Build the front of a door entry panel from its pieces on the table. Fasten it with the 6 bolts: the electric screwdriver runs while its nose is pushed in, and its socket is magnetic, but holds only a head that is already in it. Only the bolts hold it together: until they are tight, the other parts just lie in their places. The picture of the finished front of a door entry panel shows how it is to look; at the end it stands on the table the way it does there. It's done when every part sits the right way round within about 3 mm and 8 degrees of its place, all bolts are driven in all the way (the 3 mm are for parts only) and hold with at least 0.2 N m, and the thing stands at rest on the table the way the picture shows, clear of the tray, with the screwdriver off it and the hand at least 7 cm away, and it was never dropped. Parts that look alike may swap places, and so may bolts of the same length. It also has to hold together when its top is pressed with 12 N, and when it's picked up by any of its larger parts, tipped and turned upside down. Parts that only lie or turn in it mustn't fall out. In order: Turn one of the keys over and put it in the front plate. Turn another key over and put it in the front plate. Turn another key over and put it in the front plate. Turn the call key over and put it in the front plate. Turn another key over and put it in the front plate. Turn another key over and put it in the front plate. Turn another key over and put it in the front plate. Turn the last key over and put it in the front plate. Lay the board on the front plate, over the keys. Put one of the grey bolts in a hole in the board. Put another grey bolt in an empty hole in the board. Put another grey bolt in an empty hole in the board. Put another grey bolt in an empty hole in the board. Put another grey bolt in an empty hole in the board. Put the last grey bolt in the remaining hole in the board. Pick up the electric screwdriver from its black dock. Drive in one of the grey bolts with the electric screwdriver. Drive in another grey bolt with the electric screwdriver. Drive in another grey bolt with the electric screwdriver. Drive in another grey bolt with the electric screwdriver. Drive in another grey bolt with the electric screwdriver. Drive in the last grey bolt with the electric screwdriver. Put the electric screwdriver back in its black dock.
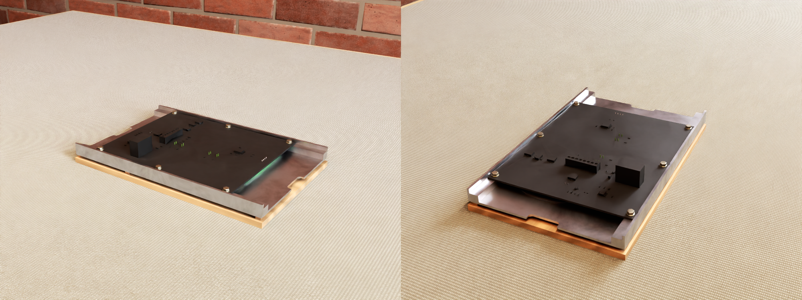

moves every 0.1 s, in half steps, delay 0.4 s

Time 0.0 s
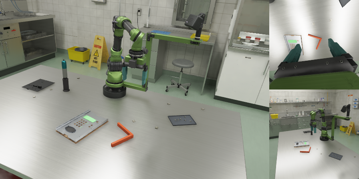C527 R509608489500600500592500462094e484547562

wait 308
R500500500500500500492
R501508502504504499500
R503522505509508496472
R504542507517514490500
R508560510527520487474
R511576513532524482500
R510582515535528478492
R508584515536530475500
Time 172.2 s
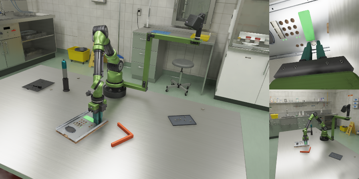C527 R462672487500600500557500582023e459559542

R500494500
hold
hold
hold
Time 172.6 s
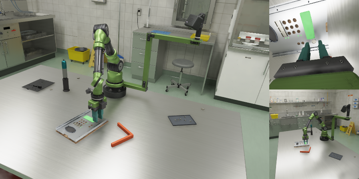C527 R462668487500600500557500582030e460557544

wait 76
R498494501
R496484501
R484474504503502503504
R466462511508506508500
R445454518510508515510
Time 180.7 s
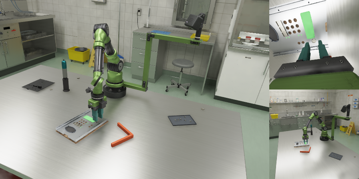C527 R462667487500600500557500582030e460557545

R429454524514510518500
R417458529517512521508
R411464531520514524500
R410468533520514524500
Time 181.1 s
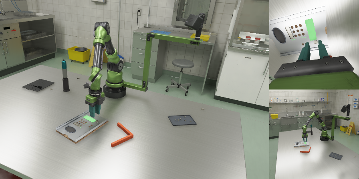C527 R455659490494600505560500580035e461554549

R409474537523516523500
R410478540523516523500
R414480543523514523500
R415482545525514523500
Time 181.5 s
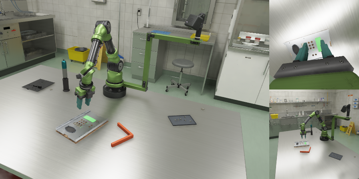C527 R436650496479596520568500574043e461554549

R416484550525516521500
R419488554525516521500
R423490560528514520500
R430492566528514518500
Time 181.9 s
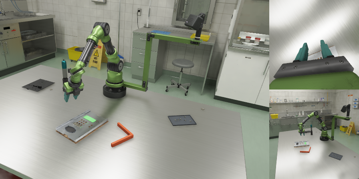C527 R417646506467586539576500565043e459556546

R436496574524514517500
R439500579521512516500
R440504581518510511500
R443506580512506508500
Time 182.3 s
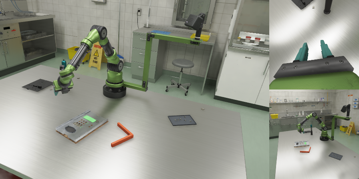C527 R400644519461570560583499556043e455561541

R445510580509504505500
R447514581
R446520583501500502500
R448522583
